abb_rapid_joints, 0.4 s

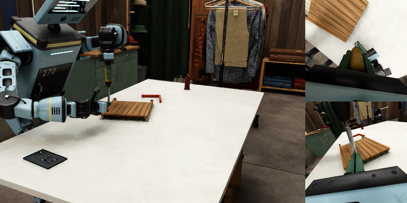R joints 75 41 -63 92 139 -47 94, 502 -49 870, -3 99 -16, 100 3 0, 2. L joints 129 5 -85 79 99 -98 -65, 502 -37 1016, 0 0 -100, 64 -76 0, 34. Torso joints 383. Base. Camera 1361 -1259 1328, -43 86 -29, 89 45 2
T_ROB_R: MoveAbsJ [74.9,41.0,-63.0,92.3,138.7,-47.3,94.2], vmax, fine, tool0;
T_ROB_R: g_MoveTo 2.0;
T_ROB_L: MoveAbsJ [128.9,4.7,-84.5,78.8,99.2,-97.9,-64.7], vmax, fine, tool0;
T_ROB_L: g_MoveTo 34.0;
Set_torso [383.0];
Set_base [0.0,0.0,0.0];

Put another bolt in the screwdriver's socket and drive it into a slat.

T_ROB_R: MoveAbsJ [74.3,40.6,-62.8,91.6,139.1,-47.7,93.3], vmax, fine, tool0;
T_ROB_R: g_MoveTo 0.4;
T_ROB_L: MoveAbsJ [128.9,4.7,-85.2,78.8,99.5,-97.2,-64.9], vmax, fine, tool0;
T_ROB_L: g_MoveTo 24.5;
Set_torso [386.8];
Set_base [0.0,-0.1,0.0];
